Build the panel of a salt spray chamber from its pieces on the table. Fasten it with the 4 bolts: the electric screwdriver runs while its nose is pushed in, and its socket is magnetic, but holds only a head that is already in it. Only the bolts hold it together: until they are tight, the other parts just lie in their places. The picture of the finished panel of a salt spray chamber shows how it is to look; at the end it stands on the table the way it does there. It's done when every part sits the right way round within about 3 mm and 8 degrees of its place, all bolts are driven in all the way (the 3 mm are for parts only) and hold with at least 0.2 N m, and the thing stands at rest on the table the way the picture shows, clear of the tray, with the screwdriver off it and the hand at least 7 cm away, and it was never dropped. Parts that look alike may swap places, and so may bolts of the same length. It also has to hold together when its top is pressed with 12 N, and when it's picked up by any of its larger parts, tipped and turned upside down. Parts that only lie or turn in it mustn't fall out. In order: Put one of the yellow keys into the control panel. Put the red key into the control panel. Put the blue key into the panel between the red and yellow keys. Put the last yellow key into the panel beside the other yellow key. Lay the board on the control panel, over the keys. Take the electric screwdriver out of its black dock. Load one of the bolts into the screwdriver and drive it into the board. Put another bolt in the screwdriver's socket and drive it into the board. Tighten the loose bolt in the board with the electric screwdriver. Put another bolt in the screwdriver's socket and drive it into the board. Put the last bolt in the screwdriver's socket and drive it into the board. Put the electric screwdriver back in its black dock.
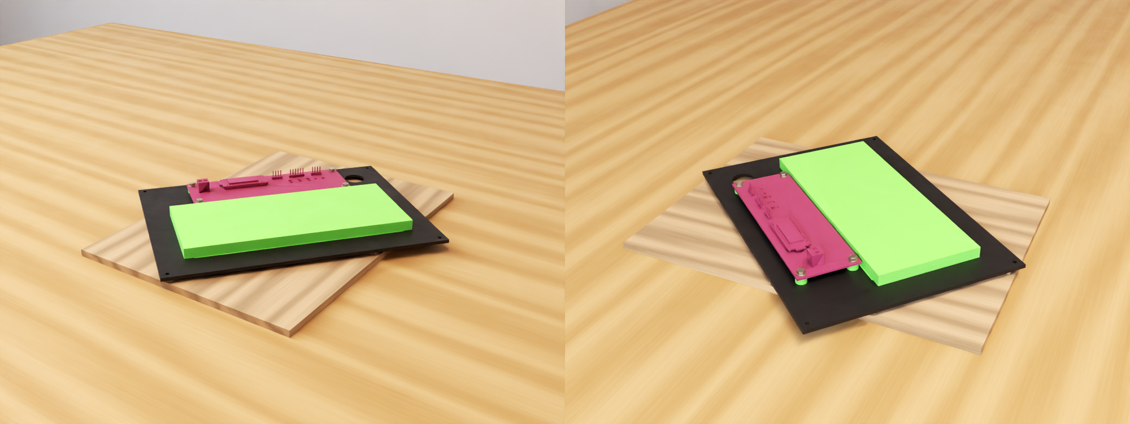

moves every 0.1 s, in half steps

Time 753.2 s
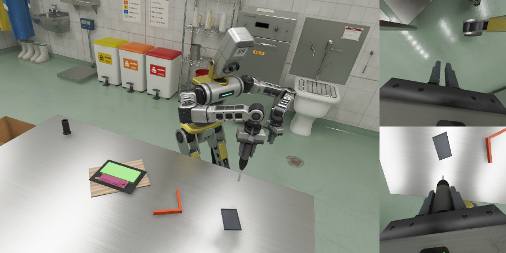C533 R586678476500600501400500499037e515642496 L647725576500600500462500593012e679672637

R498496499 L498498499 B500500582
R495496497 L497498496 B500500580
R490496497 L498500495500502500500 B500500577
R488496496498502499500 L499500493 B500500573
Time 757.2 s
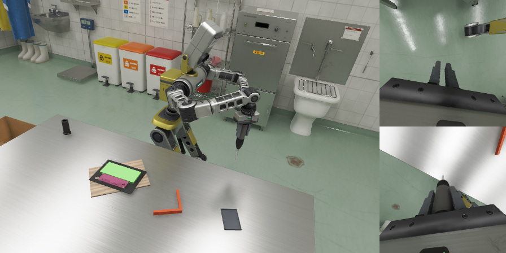C533 R584678514499600501407500464037e516644503 L607725629499600500433500574012e608675701

R485498490500502500500 L499500488500502500500 B500500482
R476496486501506498500 L498500481500506500500 B499500475
R474496485501506498500 L496500480501506498500 B499500469
R475496487500506500500 L497498479501506498500 B500500463
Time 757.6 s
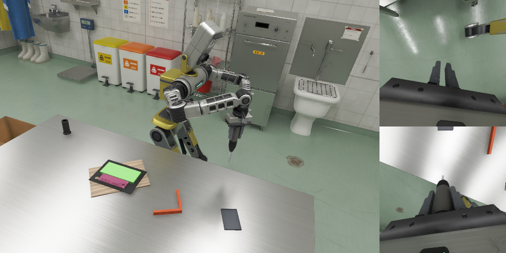C533 R572678506500600501404500474037e503645502 L606725619500600500440500580012e613675690

R475498487499506502500 L498500481498506499500 B500500457
R474496489500506500500 L496500480498506499500 B500500451
R474496489500506500500 L496500482500506500500 B499500446
R475496492 L496498482 B499500441
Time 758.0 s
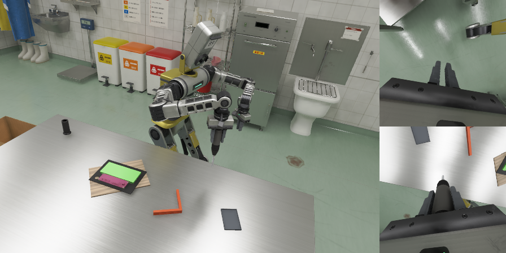C533 R548678496500600501400500492037e480646504 L602725601500600500456500590012e621675670

R479498494500504500500 L495500484500504500500 B500500437
R479496496500504500500 L494500486500504500500 B500500432
R479496496500504500500 L495500488500504500500 B500500428
R479496498500504500500 L492498489500504500500 B500500424
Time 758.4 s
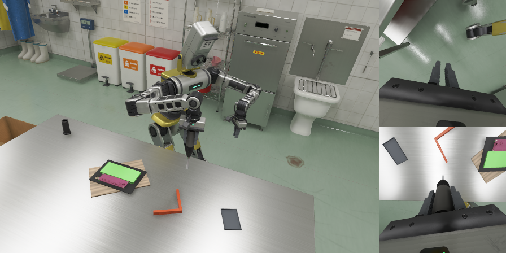C533 R516678490500600501401500515037e451647513 L593725579500600500478500597012e626676643

R482496500500504500500 L492498489500504500500 B500500422
R487498500500504500500 L496500491500504500500 B500500419
R487496503 L495500493 B500500417
R487496503500502500500 L494500495498502499500 B500500415
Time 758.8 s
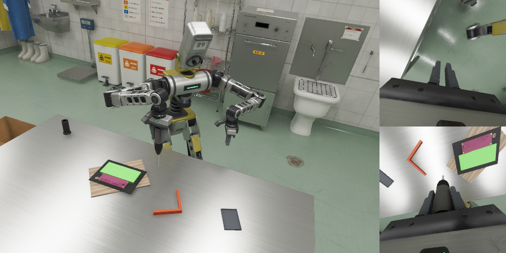C533 R479678493500600500408500540037e423648531 L576725558500600501504499600012e624676612

R490496502500502500500 L496500496 B500500414
R494498504 L496500498500502500500 B500500413
R496498503 L498500499 B500500413
B500500414
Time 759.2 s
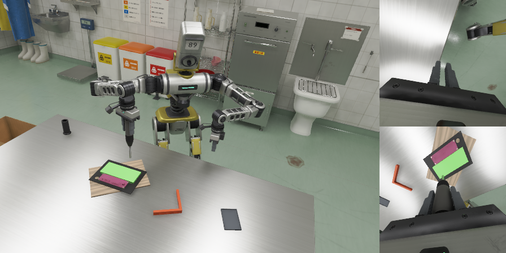C533 R443678505500600500422500563037e399648556 L555725542500600501531499595012e615676582

B500500415
R503496499 L502500501 B500500416
R505496498 L504500502 B500500417
R506496496 L505500503 B500500420
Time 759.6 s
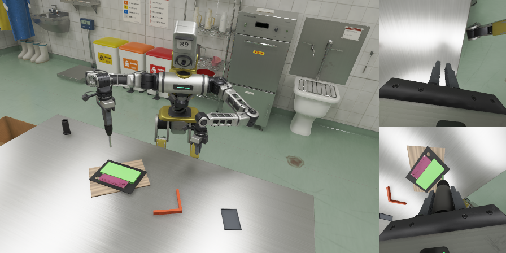C533 R414678524500600500441500580037e384648585 L532725533500600500553499584012e600676556

R507496495 L505500503499498502500 B500500423
R510496494500498500500 L508498502 B500500426
R511498492500496500500 L511498501500496500500 B500500429
R510498489 L511500501500496500500 B500500433
